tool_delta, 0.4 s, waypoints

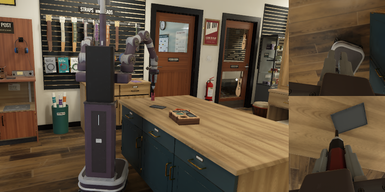R 101 295 2297, 0 100 0, 78 0 -63, 32. L -556 382 2434, 0 100 0, 100 0 9, 11. Base. Camera 554, 1 19 98, 100 -3 0

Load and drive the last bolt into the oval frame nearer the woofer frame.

R499504499501500500469 L497502498500500500500 B523497554
